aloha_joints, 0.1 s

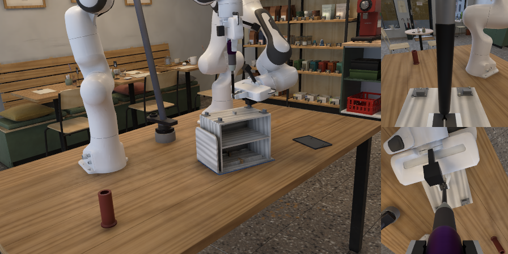R joints 50 -8 -5 110 -1 77 -9, 429 8 1214, 1 1 -100, 81 -59 0, 36. L joints 16 8 4 137 84 82 36, 433 19 1028, -34 -93 -16, -94 34 1, 2. Camera 1325 -1063 1343, -70 65 -30, 69 72 -6
[0.285, 0.134, 0.065, 2.386, 1.471, 1.429, 0.632, 0.02, 0.881, -0.142, -0.091, 1.921, -0.012, 1.346, -0.153, 0.46]

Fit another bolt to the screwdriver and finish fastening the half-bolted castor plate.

[0.285, 0.134, 0.065, 2.386, 1.471, 1.429, 0.632, 0.12, 0.881, -0.142, -0.090, 1.919, -0.014, 1.348, -0.152, 0.33]
